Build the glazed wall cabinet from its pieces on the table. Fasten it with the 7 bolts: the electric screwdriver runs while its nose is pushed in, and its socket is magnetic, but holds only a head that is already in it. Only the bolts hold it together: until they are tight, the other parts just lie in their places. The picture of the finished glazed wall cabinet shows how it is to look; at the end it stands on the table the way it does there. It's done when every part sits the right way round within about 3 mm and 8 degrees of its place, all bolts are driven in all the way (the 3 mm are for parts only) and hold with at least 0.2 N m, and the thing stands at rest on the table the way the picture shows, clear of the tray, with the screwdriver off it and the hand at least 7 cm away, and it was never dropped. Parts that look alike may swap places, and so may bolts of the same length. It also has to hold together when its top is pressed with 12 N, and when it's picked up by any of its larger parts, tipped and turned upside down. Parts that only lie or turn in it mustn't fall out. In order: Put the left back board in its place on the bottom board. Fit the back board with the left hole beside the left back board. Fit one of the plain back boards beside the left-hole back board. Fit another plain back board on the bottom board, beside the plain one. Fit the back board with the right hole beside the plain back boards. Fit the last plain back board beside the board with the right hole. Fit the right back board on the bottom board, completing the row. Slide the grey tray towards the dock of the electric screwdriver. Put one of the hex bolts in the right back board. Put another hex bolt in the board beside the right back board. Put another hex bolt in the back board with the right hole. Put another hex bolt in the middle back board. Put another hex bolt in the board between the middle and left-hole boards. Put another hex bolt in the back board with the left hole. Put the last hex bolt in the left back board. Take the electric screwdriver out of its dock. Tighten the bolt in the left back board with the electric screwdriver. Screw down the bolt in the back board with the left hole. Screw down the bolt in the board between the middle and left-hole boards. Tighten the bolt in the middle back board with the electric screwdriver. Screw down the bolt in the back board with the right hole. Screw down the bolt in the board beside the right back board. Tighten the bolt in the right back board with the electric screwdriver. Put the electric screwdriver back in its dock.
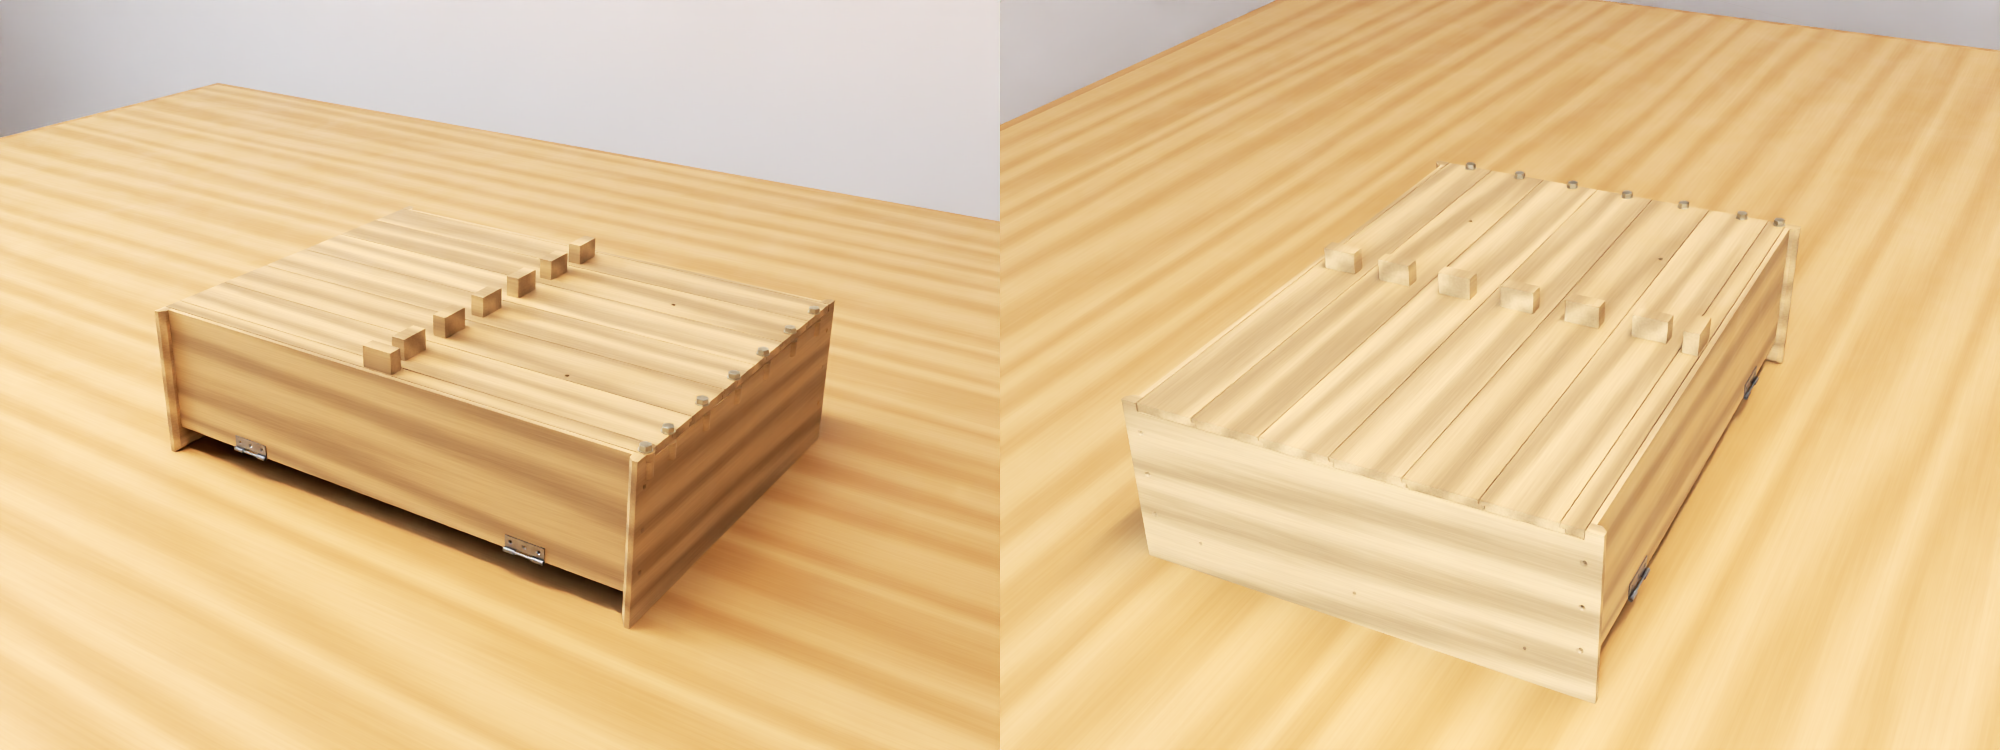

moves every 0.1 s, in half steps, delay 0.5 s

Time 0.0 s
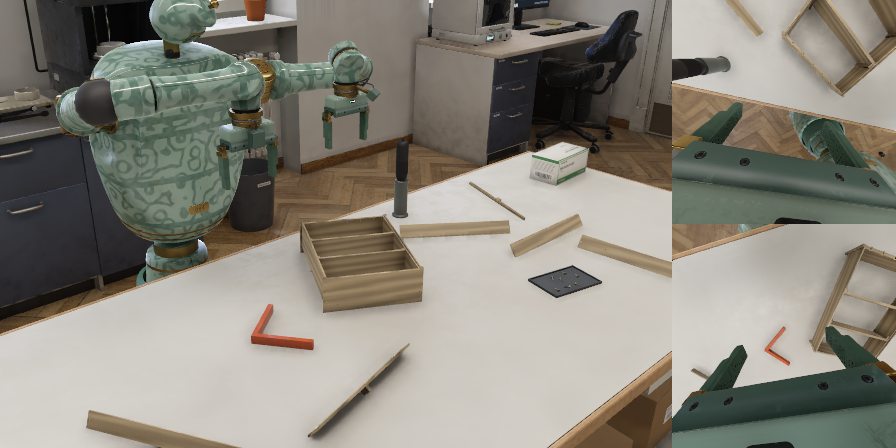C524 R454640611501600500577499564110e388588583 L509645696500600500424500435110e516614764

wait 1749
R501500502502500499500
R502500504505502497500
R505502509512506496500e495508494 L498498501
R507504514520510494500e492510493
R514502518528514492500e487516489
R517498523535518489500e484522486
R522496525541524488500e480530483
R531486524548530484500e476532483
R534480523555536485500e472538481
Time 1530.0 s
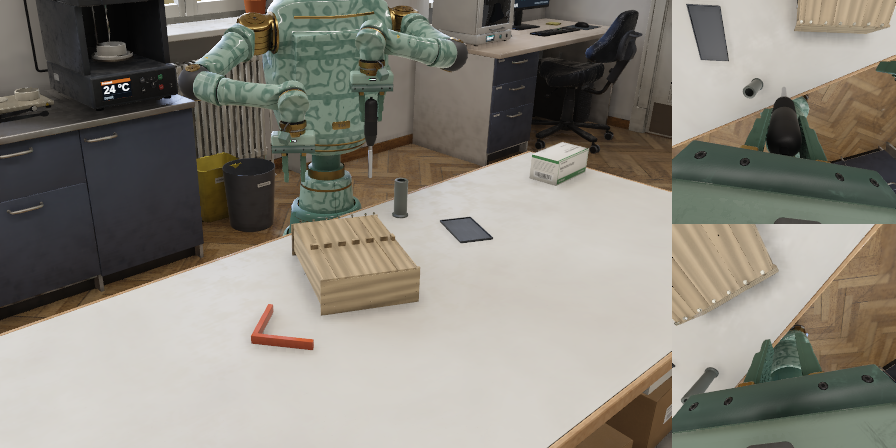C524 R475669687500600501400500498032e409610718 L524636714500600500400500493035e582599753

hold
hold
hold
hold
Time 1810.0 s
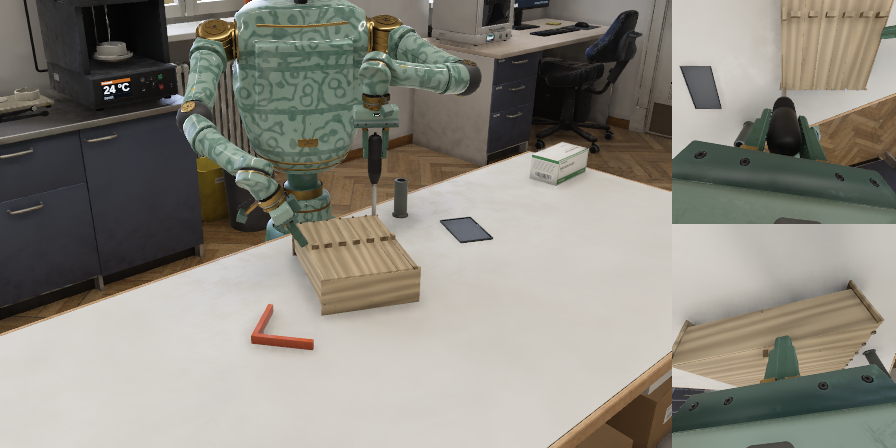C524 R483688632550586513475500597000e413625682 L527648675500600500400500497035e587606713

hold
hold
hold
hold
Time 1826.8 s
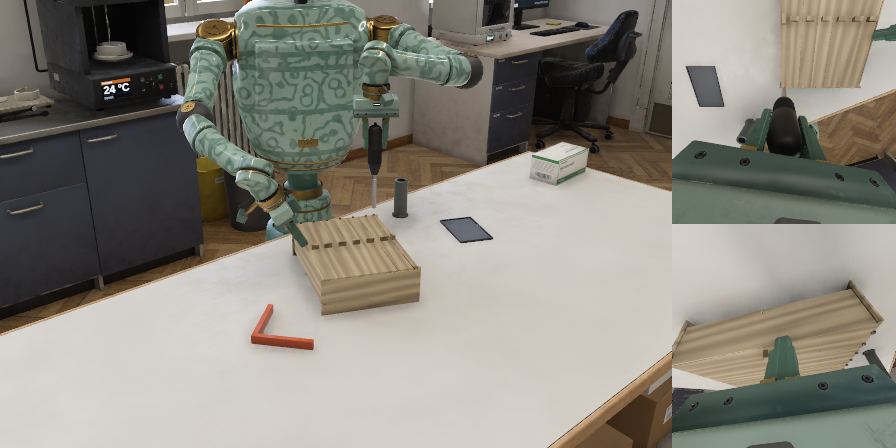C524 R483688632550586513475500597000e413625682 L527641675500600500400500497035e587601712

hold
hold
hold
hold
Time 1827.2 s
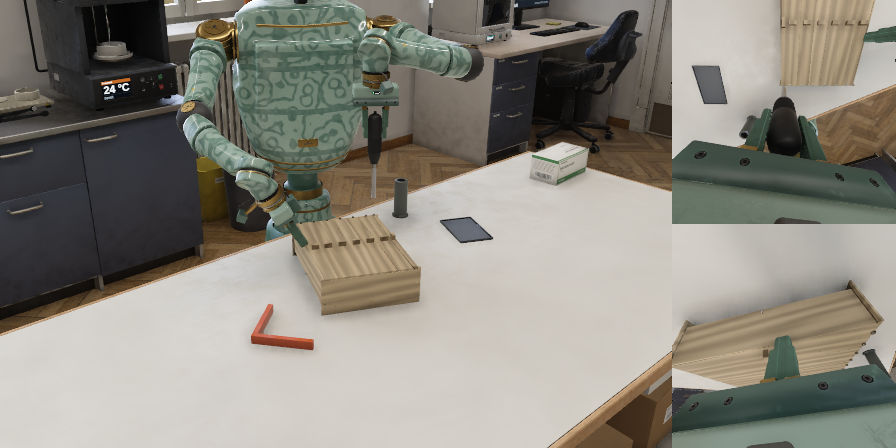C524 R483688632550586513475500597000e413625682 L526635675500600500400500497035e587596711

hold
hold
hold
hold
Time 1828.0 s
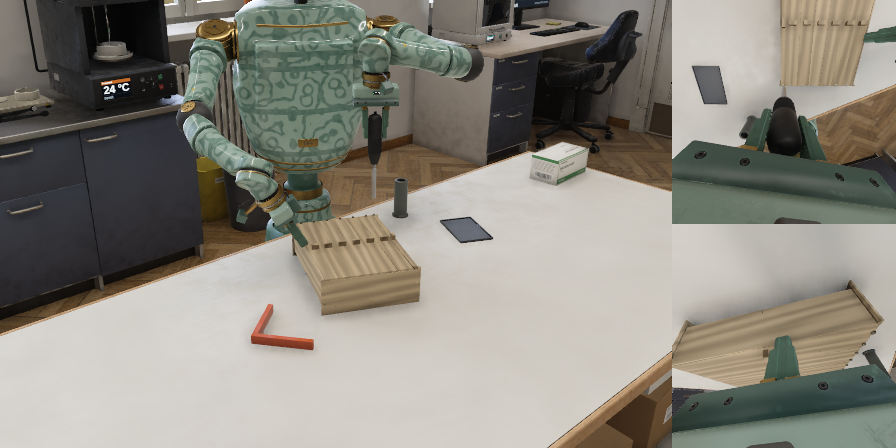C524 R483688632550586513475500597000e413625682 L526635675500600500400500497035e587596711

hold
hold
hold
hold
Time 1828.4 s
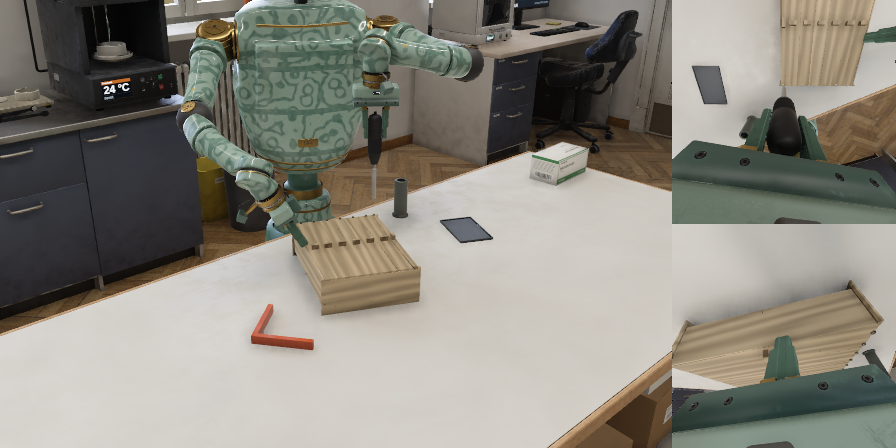C524 R483688632550586513475500597000e413625682 L526635675500600500400500497035e587596711

hold
hold
hold
hold
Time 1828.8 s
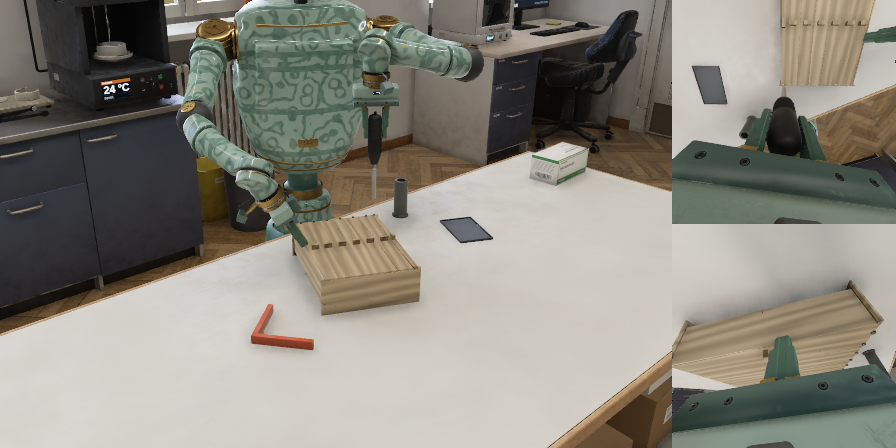C524 R483688632550586513475500597000e413625682 L526635675500600500400500497035e587596711

hold
hold
hold
hold
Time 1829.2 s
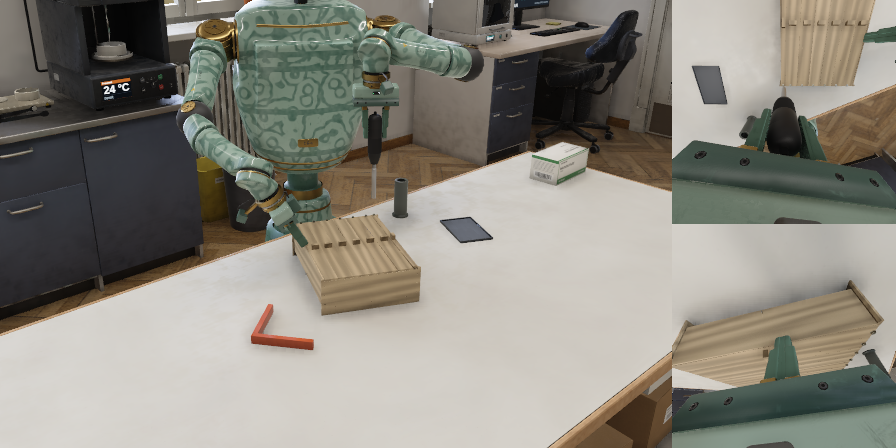C524 R483688632550586513475500597000e413625682 L526635675500600500400500497035e587596711

hold
hold
hold
hold
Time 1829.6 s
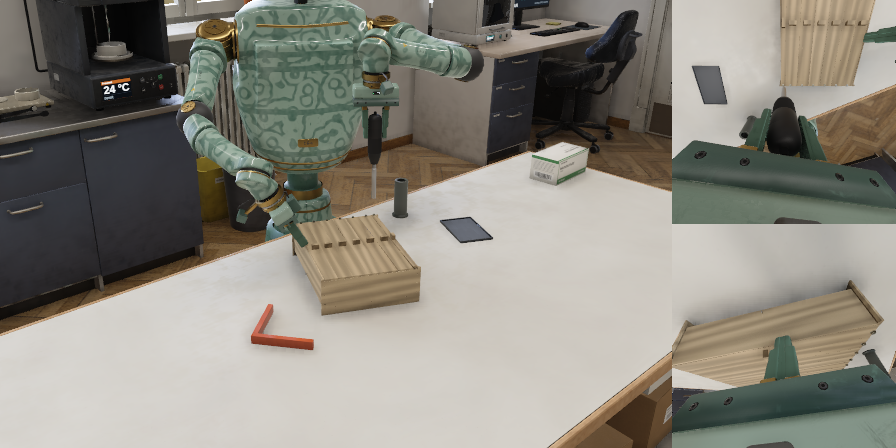C524 R483688632550586513475500597000e413625682 L526635675500600500400500497035e587596711

hold
hold
hold
hold
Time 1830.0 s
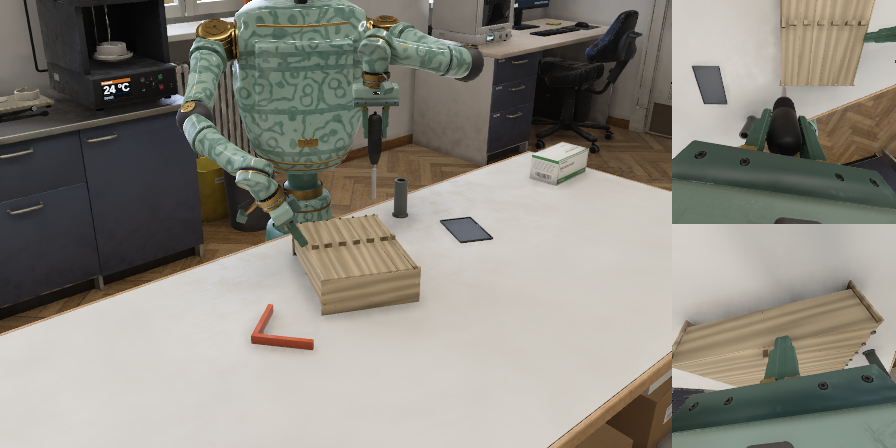C524 R483688632550586513475500597000e413625682 L526635675500600500400500497035e587596711

hold
hold
hold
hold
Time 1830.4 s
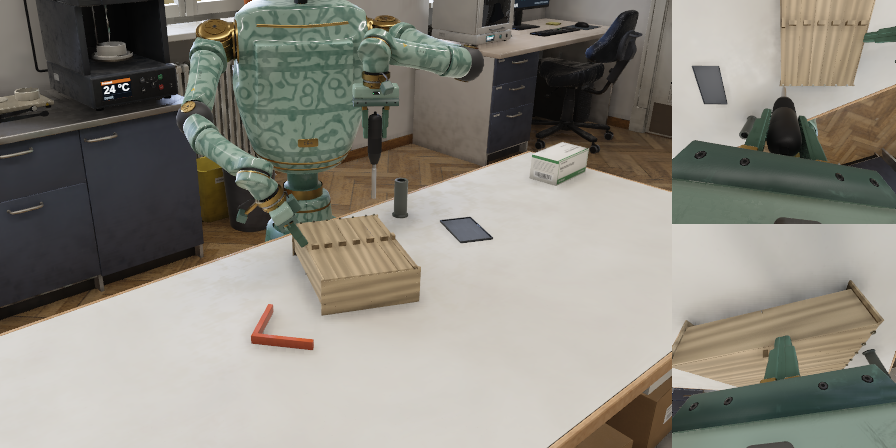C524 R483688632550586513475500597000e413625682 L526635675500600500400500497035e587596711

hold
hold
hold
hold
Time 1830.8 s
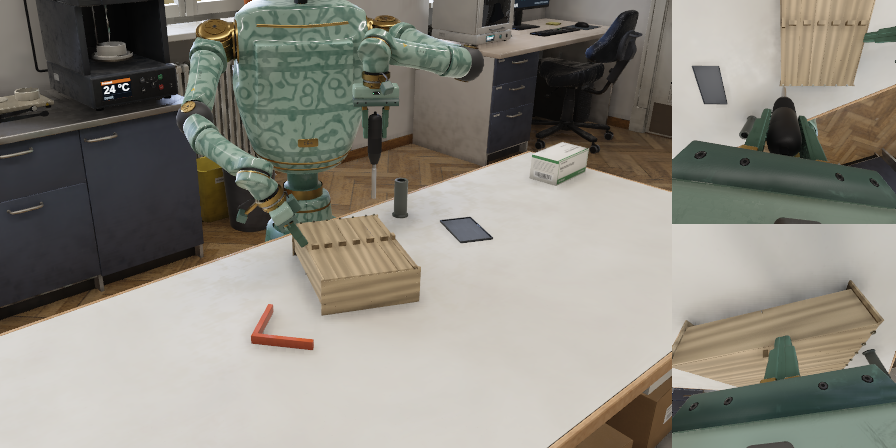C524 R483688632550586513475500597000e413625682 L526635675500600500400500497035e587596711

hold
hold
hold
hold
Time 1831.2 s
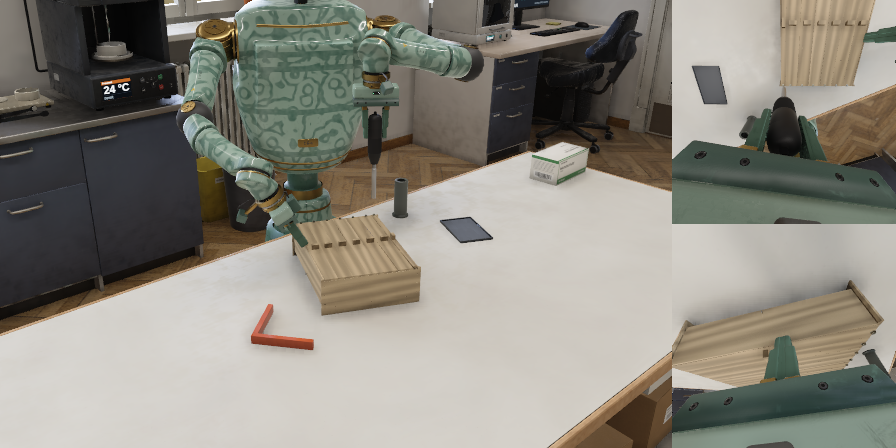C524 R483688632550586513475500597000e413625682 L526635675500600500400500497035e587596711

hold
hold
hold
hold
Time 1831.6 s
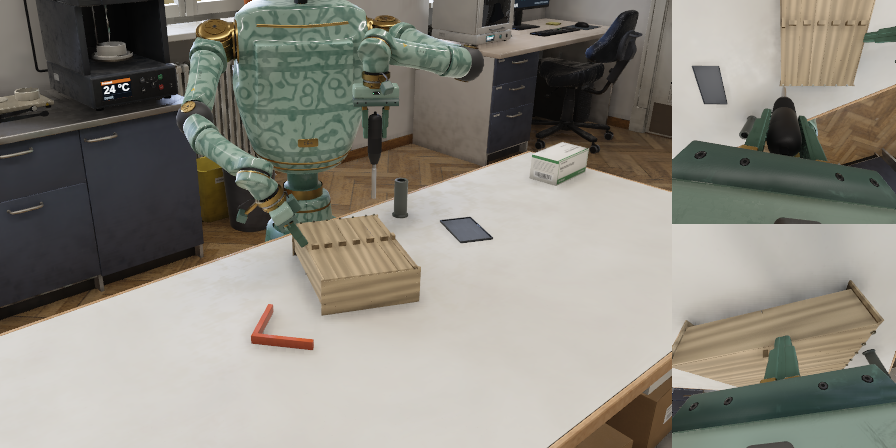C524 R483688632550586513475500597000e413625682 L526635675500600500400500497035e587596711

hold
hold
hold
hold
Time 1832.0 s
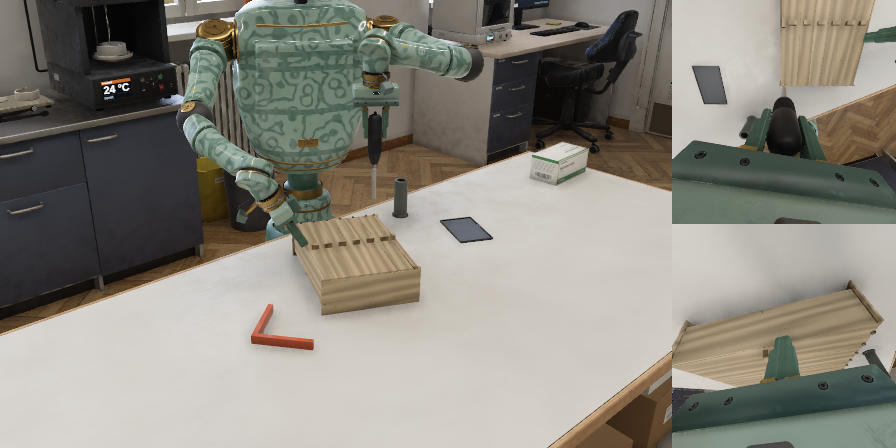C524 R483688632550586513475500597000e413625682 L526635675500600500400500497035e587596711

hold
hold
hold
hold
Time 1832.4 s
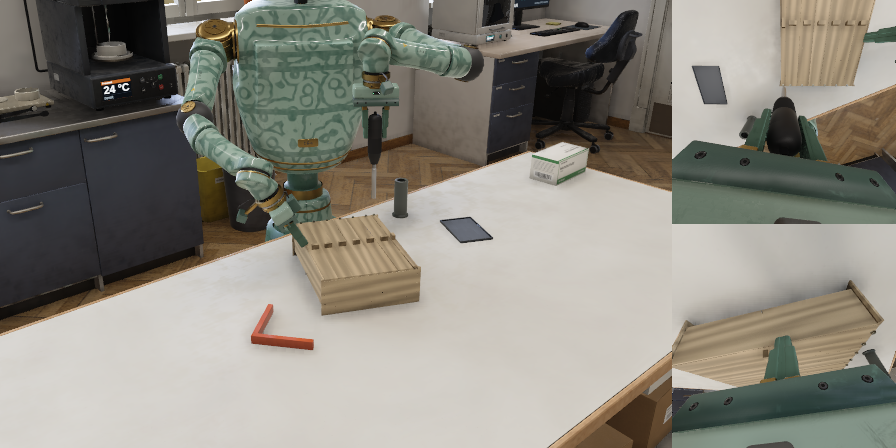C524 R483688632550586513475500597000e413625682 L526635675500600500400500497035e587596711

hold
hold
hold
hold
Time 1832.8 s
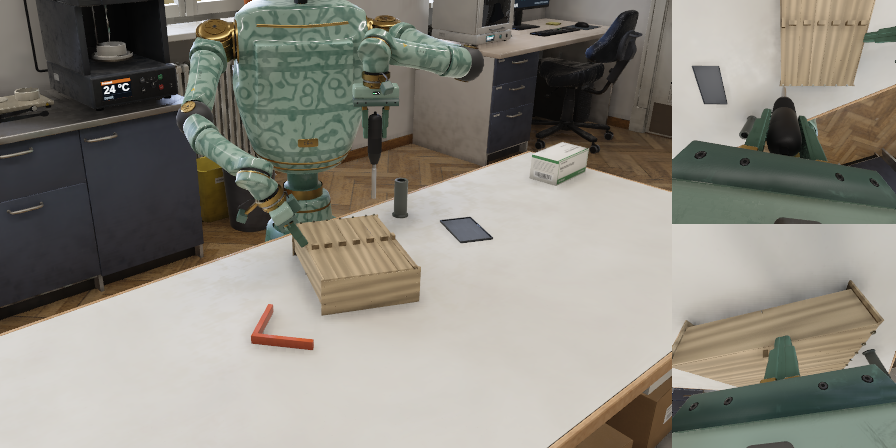C524 R483688632550586513475500597000e413625682 L526635675500600500400500497035e587596711

hold
hold
hold
hold
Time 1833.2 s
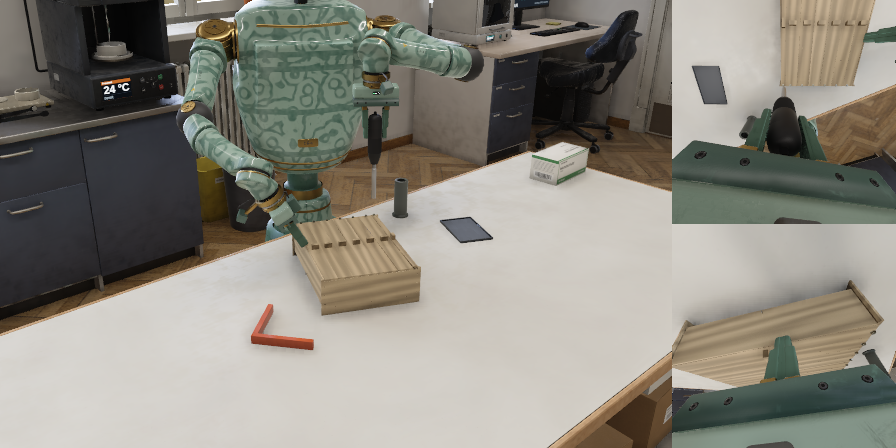C524 R483688632550586513475500597000e413625682 L526635675500600500400500497035e587596711

hold
hold
hold
hold
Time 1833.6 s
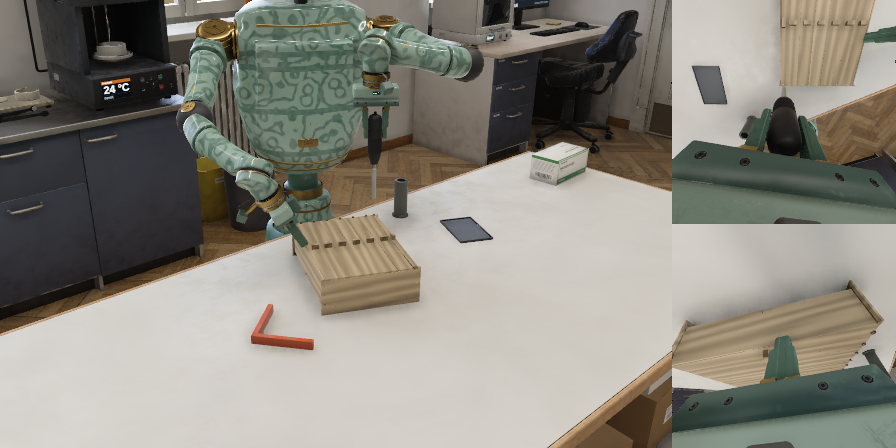C524 R483688632550586513475500597000e413625682 L526635675500600500400500497035e587596711

hold
hold
hold
hold
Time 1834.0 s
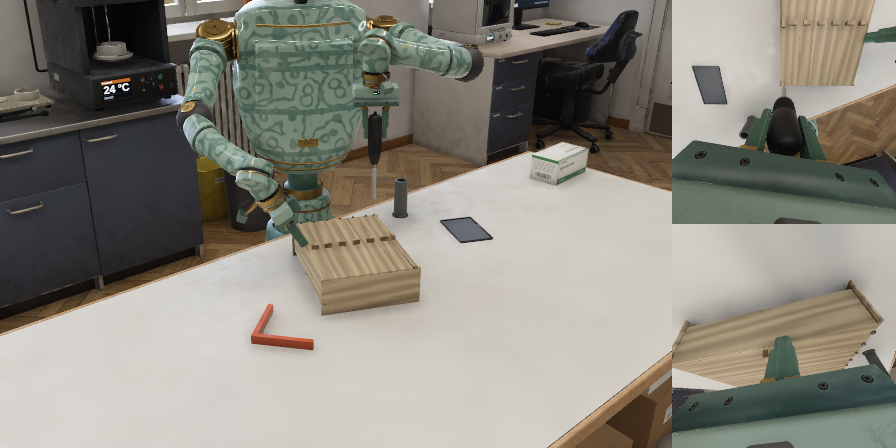C524 R483688632550586513475500597000e413625682 L526635675500600500400500497035e587596711

hold
hold
hold
hold
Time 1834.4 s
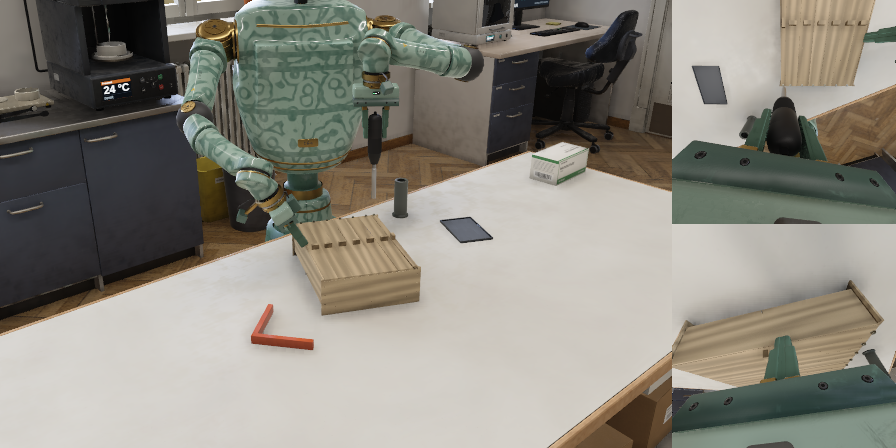C524 R483688632550586513475500597000e413625682 L526635675500600500400500497035e587596711

hold
hold
hold
hold
